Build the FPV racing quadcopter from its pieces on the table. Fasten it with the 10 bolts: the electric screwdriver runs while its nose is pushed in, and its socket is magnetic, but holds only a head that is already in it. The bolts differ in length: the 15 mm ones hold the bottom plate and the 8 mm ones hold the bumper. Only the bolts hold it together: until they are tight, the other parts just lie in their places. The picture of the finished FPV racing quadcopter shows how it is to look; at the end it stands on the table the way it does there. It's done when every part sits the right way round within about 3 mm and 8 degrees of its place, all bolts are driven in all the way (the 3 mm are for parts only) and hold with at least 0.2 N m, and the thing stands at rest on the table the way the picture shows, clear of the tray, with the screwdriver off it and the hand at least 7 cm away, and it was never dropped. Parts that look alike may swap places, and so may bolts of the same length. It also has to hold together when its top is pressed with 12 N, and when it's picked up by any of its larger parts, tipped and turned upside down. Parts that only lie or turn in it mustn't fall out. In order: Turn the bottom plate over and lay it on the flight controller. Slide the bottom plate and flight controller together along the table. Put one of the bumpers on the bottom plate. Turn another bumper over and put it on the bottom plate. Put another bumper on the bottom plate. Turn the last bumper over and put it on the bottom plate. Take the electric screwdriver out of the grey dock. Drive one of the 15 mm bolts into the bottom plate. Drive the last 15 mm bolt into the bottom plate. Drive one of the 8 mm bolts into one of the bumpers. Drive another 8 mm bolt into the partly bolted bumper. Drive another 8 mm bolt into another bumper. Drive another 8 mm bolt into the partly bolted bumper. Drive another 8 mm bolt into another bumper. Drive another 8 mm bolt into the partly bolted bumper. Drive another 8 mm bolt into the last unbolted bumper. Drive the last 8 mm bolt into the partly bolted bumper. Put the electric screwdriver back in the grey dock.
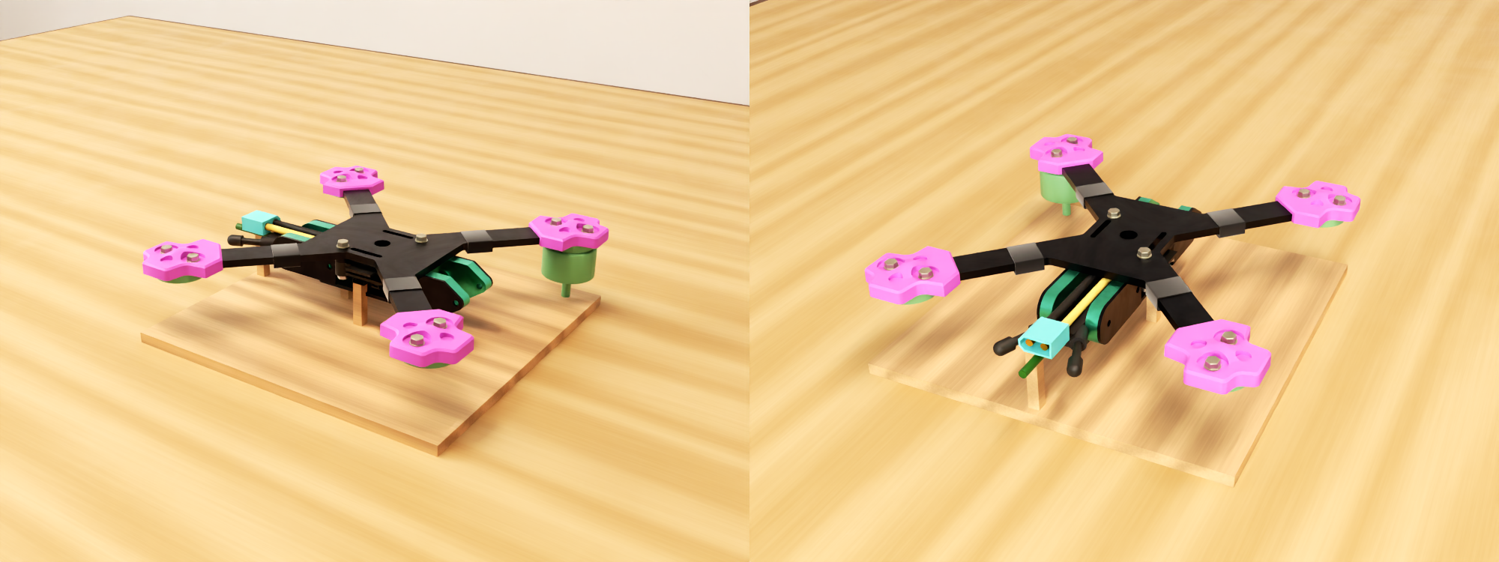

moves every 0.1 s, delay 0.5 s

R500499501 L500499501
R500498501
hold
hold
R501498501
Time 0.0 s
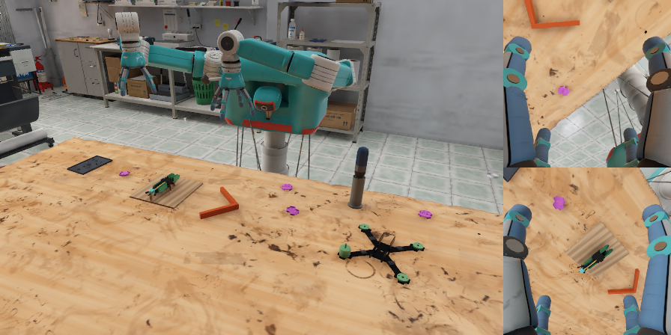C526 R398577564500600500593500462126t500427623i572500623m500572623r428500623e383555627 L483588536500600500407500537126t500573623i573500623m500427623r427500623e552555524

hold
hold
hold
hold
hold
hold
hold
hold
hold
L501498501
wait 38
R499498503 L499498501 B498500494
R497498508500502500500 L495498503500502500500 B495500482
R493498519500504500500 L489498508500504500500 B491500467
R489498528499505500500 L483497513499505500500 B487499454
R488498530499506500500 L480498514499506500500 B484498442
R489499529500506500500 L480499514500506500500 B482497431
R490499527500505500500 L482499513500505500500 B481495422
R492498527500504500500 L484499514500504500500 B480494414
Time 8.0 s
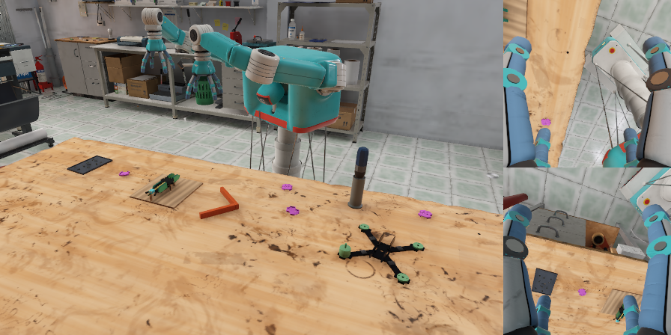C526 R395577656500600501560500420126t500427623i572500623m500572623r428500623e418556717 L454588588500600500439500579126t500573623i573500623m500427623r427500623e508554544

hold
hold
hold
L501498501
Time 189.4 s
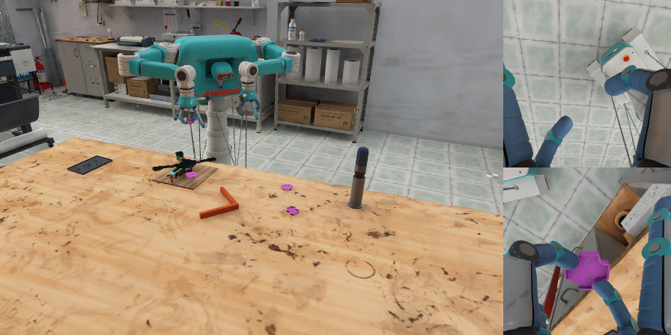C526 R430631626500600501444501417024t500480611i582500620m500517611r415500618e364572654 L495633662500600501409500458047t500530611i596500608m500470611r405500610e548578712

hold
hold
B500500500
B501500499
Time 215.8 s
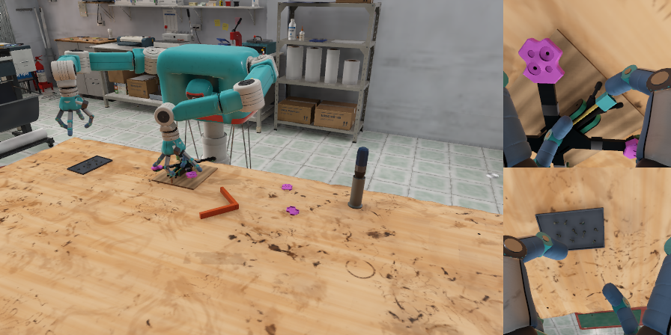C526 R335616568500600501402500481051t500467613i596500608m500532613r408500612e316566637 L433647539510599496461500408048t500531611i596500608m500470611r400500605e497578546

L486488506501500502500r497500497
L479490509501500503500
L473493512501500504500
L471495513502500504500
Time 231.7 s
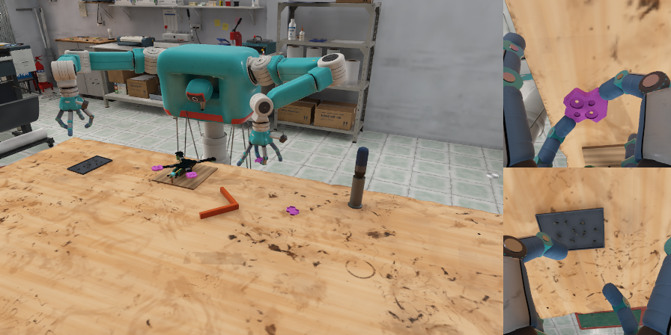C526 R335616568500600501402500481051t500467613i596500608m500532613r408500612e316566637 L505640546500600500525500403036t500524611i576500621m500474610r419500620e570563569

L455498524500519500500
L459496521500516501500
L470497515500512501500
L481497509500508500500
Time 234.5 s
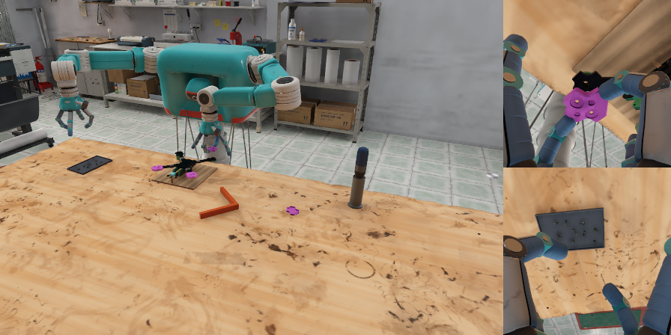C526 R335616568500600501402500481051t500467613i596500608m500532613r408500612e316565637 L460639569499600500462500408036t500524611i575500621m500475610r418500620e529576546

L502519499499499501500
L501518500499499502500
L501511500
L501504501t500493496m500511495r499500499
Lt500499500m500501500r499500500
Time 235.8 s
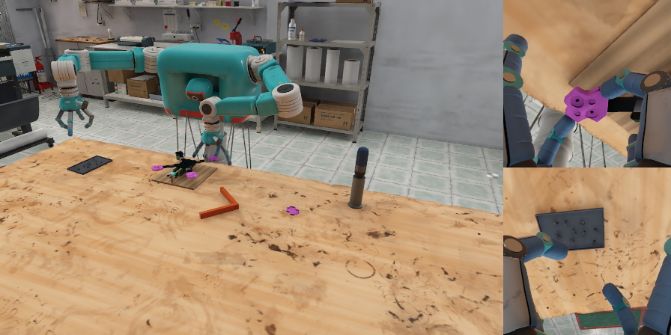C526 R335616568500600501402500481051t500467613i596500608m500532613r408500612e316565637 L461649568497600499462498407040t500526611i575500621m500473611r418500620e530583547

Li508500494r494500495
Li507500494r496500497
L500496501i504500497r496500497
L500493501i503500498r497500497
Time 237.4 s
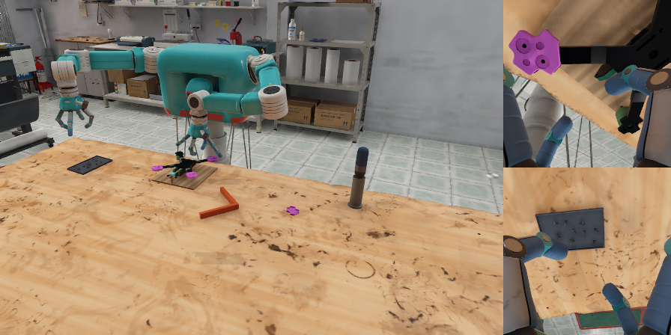C526 R335616568500600501402500481051t500467613i596500608m500532613r408500612e316565637 L444644576490599504462499408048t500531611i596500609m500469611r405500610e515585545

L501504501r498500498
L501502503
L501501504i499500500
L502500504i499500501
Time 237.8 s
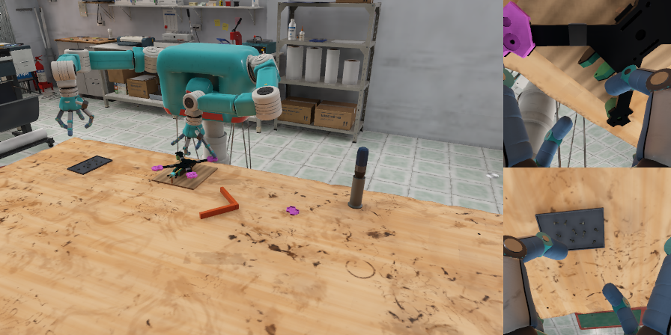C526 R335616568500600501402500481051t500467613i596500608m500532613r408500612e316565637 L441645577489599505462500407048t500531611i596500609m500469611r406500610e513585546

L501499503500500501500
L499498500
L498498498
L498499498
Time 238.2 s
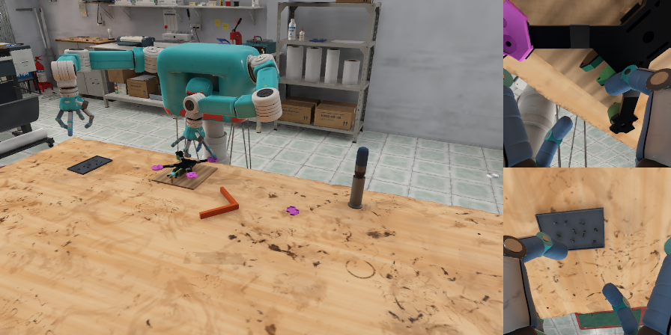C526 R335616568500600501402500481051t500467613i596500608m500532613r408500612e316565637 L441647578489599504462500407048t500531611i598500607m500469611r404500608e513586546

L498499499i498500501
L498499501i500500499
L498499503i499500501
L497499503
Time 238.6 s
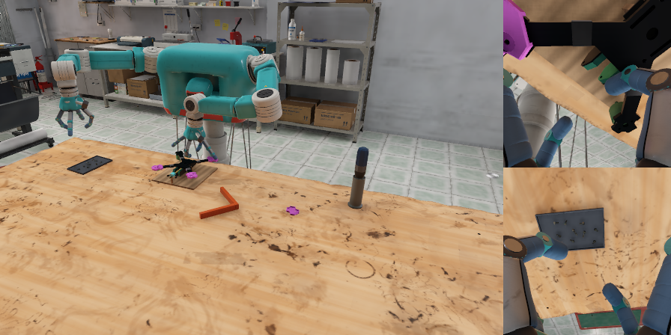C526 R335616568500600501402500481051t500467613i596500608m500532613r408500612e316565637 L441647578488599505462500407048t500531611i598500607m500469611r404500608e513587546

L497498503
L497498503i495500504
L496498503i497500503
L494498503i495500504
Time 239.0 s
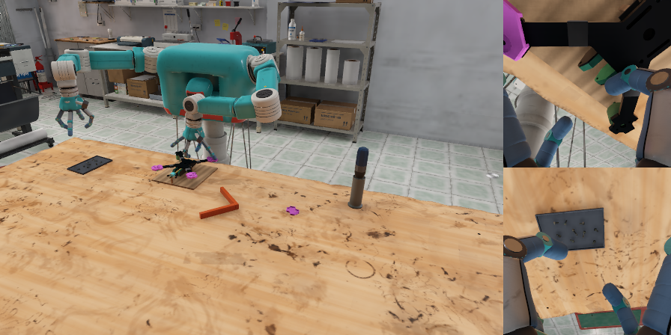C526 R335616568500600501402500481051t500467613i596500608m500532613r408500612e316565637 L440648578488599504462500407048t500531611i598500606m500469611r404500608e512587546

L493497503
L494497502i496500504
L497497501i499500501
L499494501i499500501
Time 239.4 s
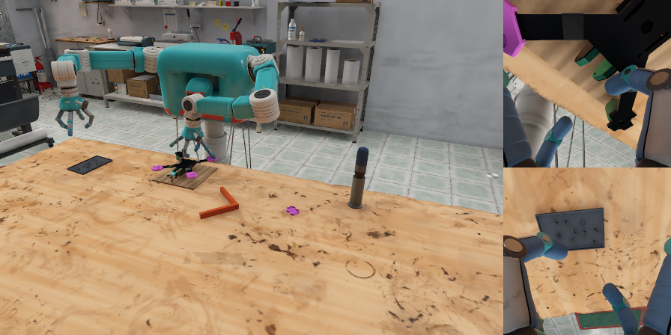C526 R335616568500600501402500481051t500467613i596500608m500532613r408500612e316565637 L439648579488599504462500408048t500531611i600500605m500469611r404500608e510587546

L503491500i499500500
L508489498500500499500i502500498
L515489495499500498500i503500497
L522491491499500497500
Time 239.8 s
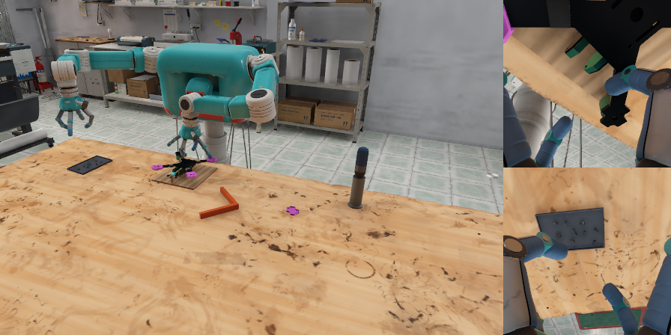C526 R335616568500600501402500481051t500467613i596500608m500532613r408500612e316565637 L436647580488599504462500407048t500531611i597500608m500469611r404500608e507587546

L528493489499500496500i503500497
L531495488498500496500
L530495489498500496500
L529495489498500496500
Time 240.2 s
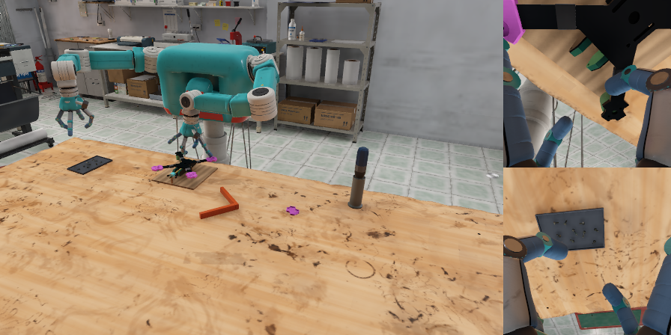C526 R335616568500600501402500481051t500467613i596500608m500532613r408500612e316565637 L439643578490599504462500407048t500531611i594500611m500469611r404500608e510585546

L525495490499500496500
L519496493499500497500
L511497496
L505498499
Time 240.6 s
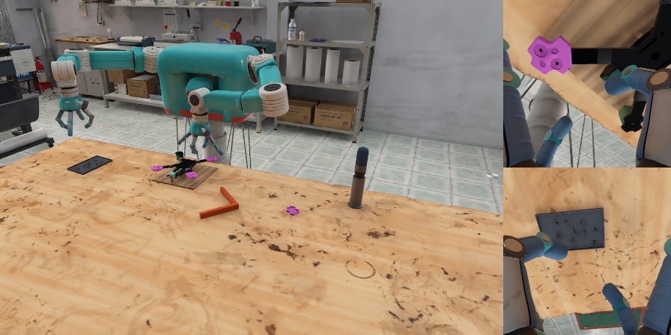C526 R335616568500600501402500481051t500467613i596500608m500532613r408500612e316565637 L450642574494600502462499407048t500531611i593500611m500469611r404500608e518582545

hold
hold
hold
hold
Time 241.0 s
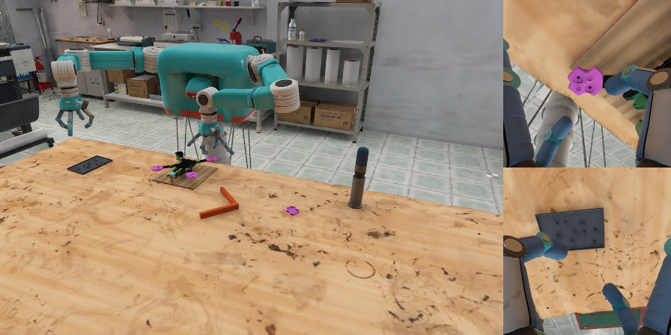C526 R335616568500600501402500481051t500467613i596500608m500532613r408500612e316565637 L460641570499600500462500407048t500531611i593500611m500469611r404500608e528579546

hold
hold
hold
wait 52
L501498500
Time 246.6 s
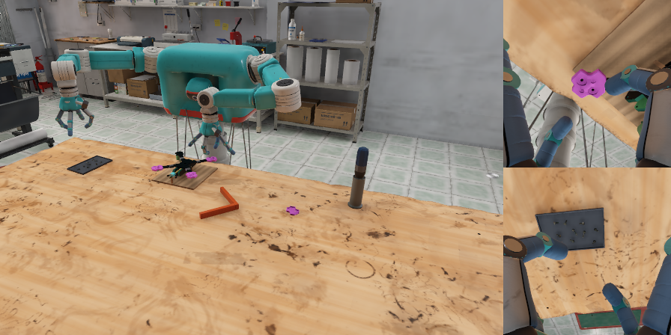C526 R335616568500600501402500481051t500467613i596500608m500532613r408500612e316565637 L460641569499600500462500407048t500531611i593500611m500469611r404500608e529578546

L505499496500502500500
L511499490500503500500
L520501480500505500500
L528503472500507500500e534489509
L533503467500508500500
L534502465500509500500
L535503464500509500500
L535504464499509500500
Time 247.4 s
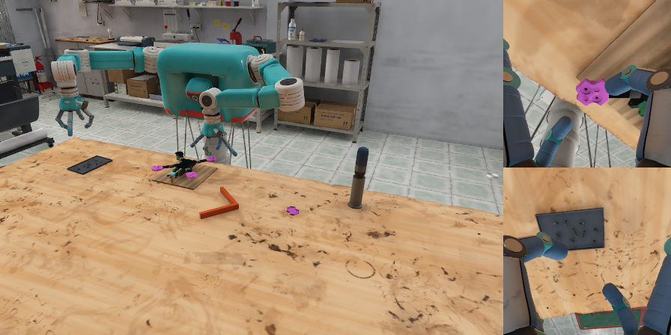C526 R335616568500600501402500481051t500467613i596500608m500532613r408500612e316565637 L464641566499600500459500409048t500531611i593500611m500469611r404500608e532578547

L536504463499509500500
L536504463500509500500
L535503463500509500500
L534503463499510500500
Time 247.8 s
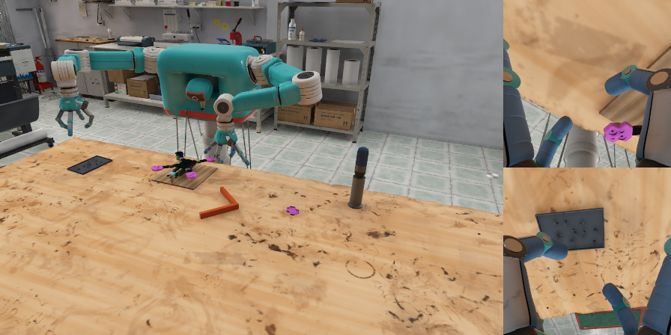C526 R335616568500600501402500481051t500467613i596500608m500532613r408500612e316565637 L479643550499600500447500415048t500531611i593500611m500469611r404500608e550572553

L534503463499510500500e508495506
L535503462500509500500
L535503462500509500500
L536504464499509500500
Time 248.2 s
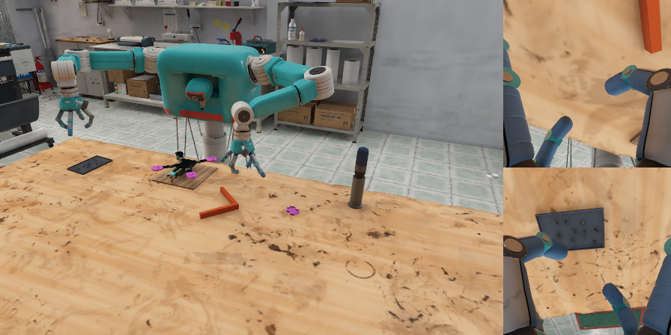C526 R335616568500600501402500481051t500467613i596500608m500532613r408500612e316565637 L495646533500600500436500423048t500531611i593500611m500469611r404500608e559570559

L536504464499510500500
L535503464500510500500
L533503465500509499500
L531502468499508499500
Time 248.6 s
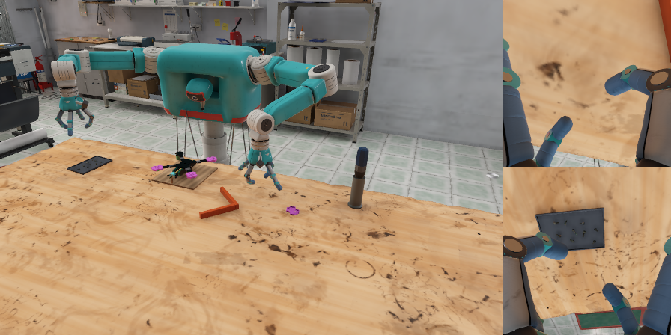C526 R335616568500600501402500481051t500467613i596500608m500532613r408500612e316565637 L510648517499600500426500433048t500531611i593500611m500469611r404500608e562569561

L524501475499506500500
L517501483499505500500
L508500492
L503498498
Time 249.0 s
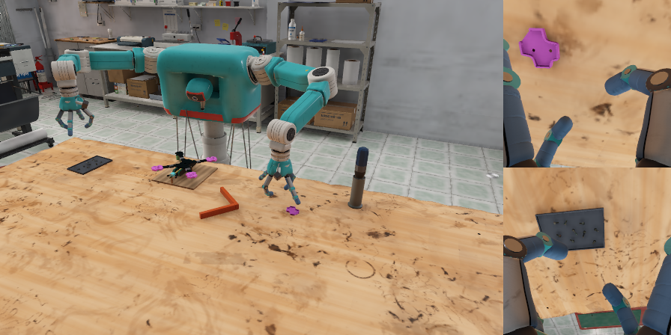C526 R335616568500600501402500481051t500467613i596500608m500532613r408500612e316565637 L523650503499600501418500442048t500531611i593500611m500469611r404500608e561572561

hold
hold
hold
hold
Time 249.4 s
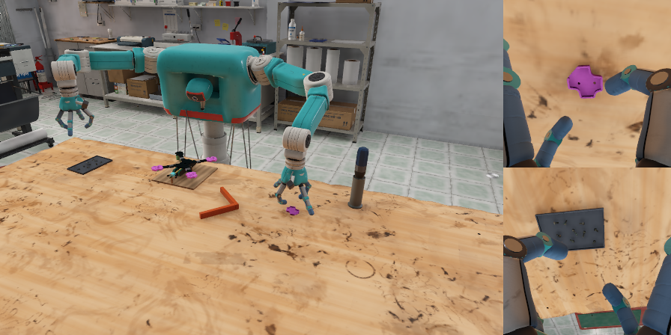C526 R335616568500600501402500481051t500467613i596500608m500532613r408500612e316565637 L533651493500600500414500450048t500531611i593500611m500469611r404500608e557576558

hold
hold
hold
hold
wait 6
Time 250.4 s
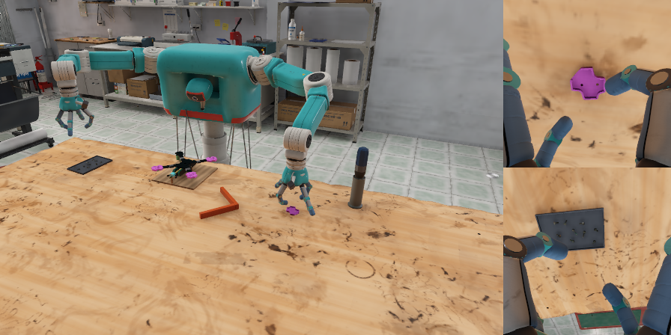C526 R335616568500600501402500481051t500467613i596500608m500532613r408500612e316565637 L533651493500600500414500450048t500531611i593500611m500469611r404500608e557575558

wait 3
L500500500500499500500
L500504500500498500500
L500509500500496500500
L500515500500495500500
L500516500500495500500
L500513501
L500508501500498500500
L500505501
hold
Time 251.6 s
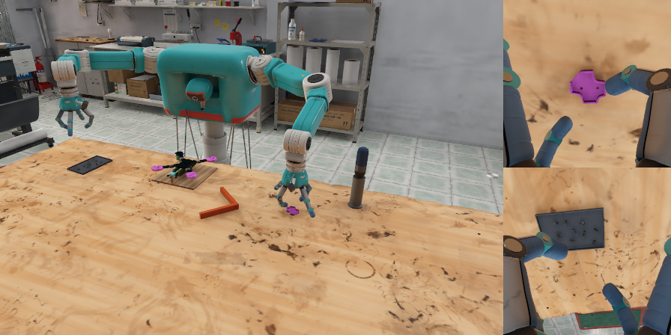C526 R335616568500600501402500481051t500467613i596500608m500532613r408500612e316565637 L533654493500600500416500446048t500531611i593500611m500469611r404500608e556578557

hold
L500498500
hold
hold
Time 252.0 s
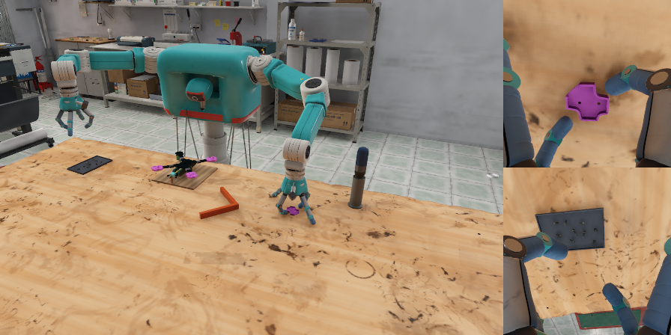C526 R335616568500600501402500481051t500467613i596500608m500532613r408500612e316565637 L533660493500600500418500443048t500531611i593500611m500469611r404500608e555580557

L500498501
Lt500494500i503500497m500507500
Lt500489500m500512500
Lm500512500
Lm500505500
Lt500496500m500505500
Lt500501499m500502499
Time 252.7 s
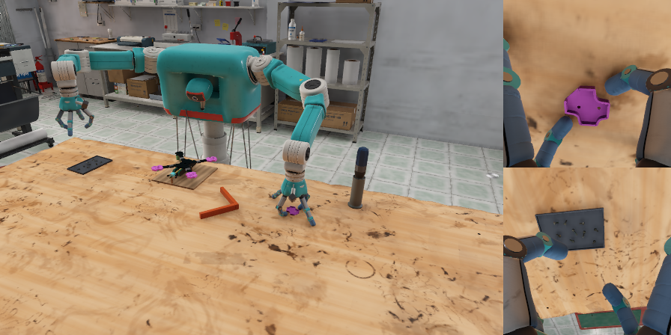C526 R335616568500600501402500481051t500467613i596500608m500532613r408500612e316565637 L533661493500600500418500442048t500531611i593500611m500469611r404500608e554581556

Lt500500498i502500498m500505497r502500502
Lt500498497i499500501m500507495r505500504
Li496500503m500506497
Lt500496498i495500504r505500504
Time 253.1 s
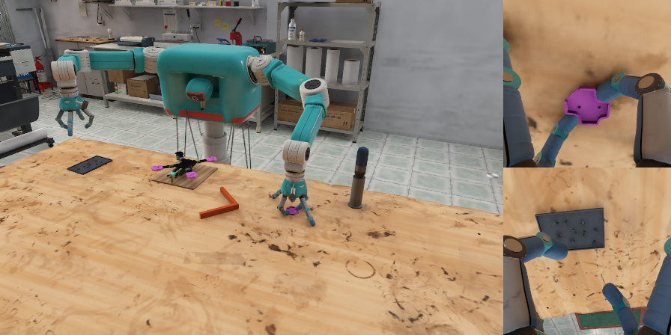C526 R335616568500600501402500481051t500467613i596500608m500532613r408500612e316565637 L533661493500600500418500442028t500520611i593500611m500480611r404500608e554581557

Li494500504r505500504
Lr505500504
Li494500504m500505498r505500504
Lr506500504
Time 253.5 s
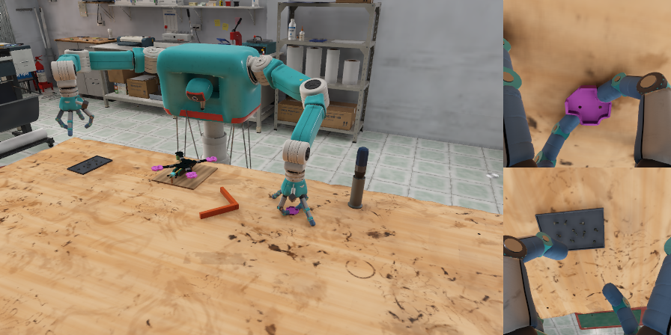C526 R335616568500600501402500481051t500467613i596500608m500532613r408500612e316565637 L533661493500600500418500442026t500521610i592500612m500482610r405500610e554581557

Li494500504
Lt500496499m500506498
Lr506500504
hold
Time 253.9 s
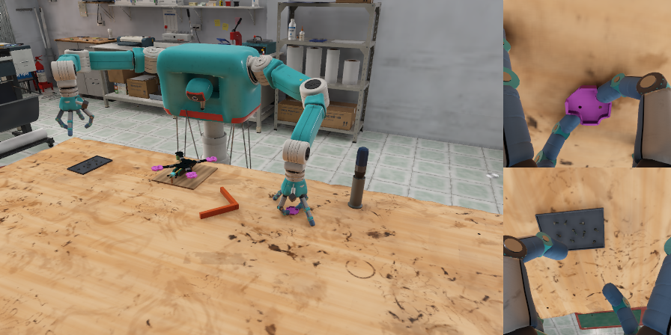C526 R335616568500600501402500481051t500467613i596500608m500532613r408500612e316565637 L533661493500600500418500442025t500521610i589500614m500482610r410500614e554581557

Lm500506497
hold
hold
hold
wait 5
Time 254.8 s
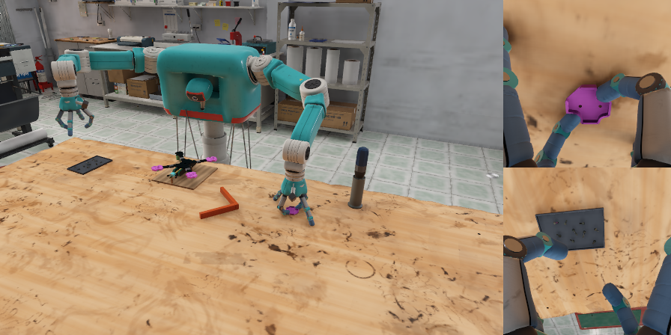C526 R335616568500600501402500481051t500467613i596500608m500532613r408500612e316565637 L533660493500600500418500442025t500520611i589500615m500482611r412500615e554581557

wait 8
Lt500495497
hold
hold
hold
hold
R501498500499500499500t500501498m500499498
R506499498498502497500t500502499i499500501m500497499r496500497 L500496501
R513499495497504493500t500505498i496500504m500494498r498500499 L500491501
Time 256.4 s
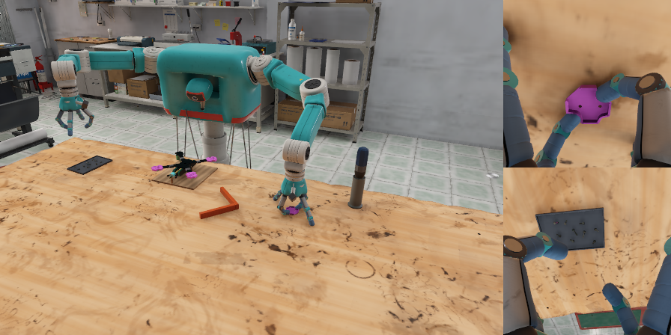C526 R335616568500600501402500481051t500467613i596500608m500532613r408500612e316565637 L533660493500600500418500442025t500520611i589500615m500482611r412500615e554581557

R524499488495507487500t500505498i495500504m500493498r502500502 L500480501500501500500i494500504r506500504
R534499483492510482500t500504498i495500504m500493496r506500505 L498467501500501501500i494500503r505500503
R540499481492512479500t500498500i503500498m500503500r497500497 L494456502501502503500i495500503
R542499481492513476500r496500497 L490451504501504505500
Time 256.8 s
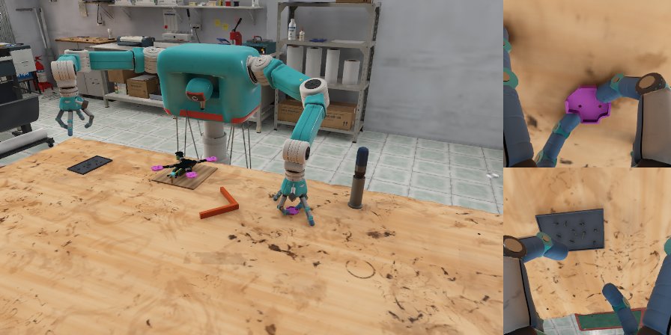C526 R336616568502600500402502482049t500468612i596500609m500531612r407500612e315566638 L532660493500600500418500442025t500520611i587500616m500482611r413500616e555581557

R543500479493513475500r497500497 L484451506502507507500t500496498i496500502r502500501
R542500478494512474500r497500497 L478453508503510509500i498500501
R543499478495511474500r497500497 L472459508504513512500r502500501
R544499479496511474500 L466465509504515515500i499500500e496491498
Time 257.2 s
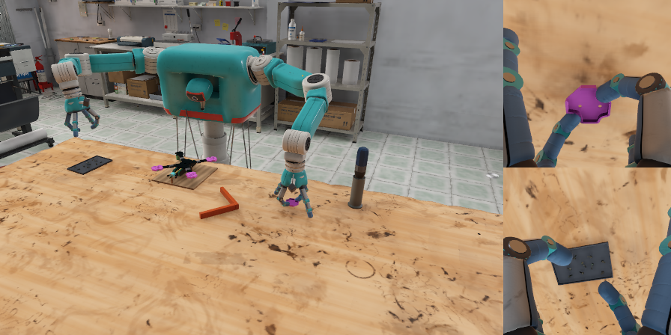C526 R350616561525596488403525494039t500473610i592500612m500525609r409500613e316571636 L531648493498600501417499444025t500520611i580500620m500482611r419500620e557574558

R544499479497510473500 L460471511503517518500
R543500478498509473500 L456476514502517519500i499500500r501500500
R543501478498508473500 L455483515501517520500i499500501
R544499479498507472500 L456486514500517521500r501500500
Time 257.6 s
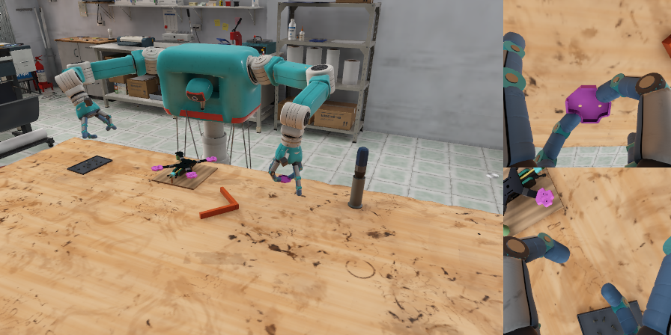C526 R366617552552582475417555506047t500470611i596500609m500530611r406500610e317578635 L524631495488599504412491454025t500520611i578500621m500482611r421500620e559569559

R545500480499506472500 L455490513499517522500r502500501
R545500479500505472500 L455492513497516522500
R543501479500503473500 L456496513496515522500i501500499r502500501
R540499481500502474500 L457498513496514523500
